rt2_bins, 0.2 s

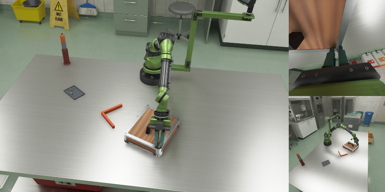R 611 82 72, 47 2 -88, 8 99 7, 15. Camera 1494 81 1092, -76 -7 -64, -11 99 3

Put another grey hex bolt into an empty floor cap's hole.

0 127 127 133 128 128 128 214
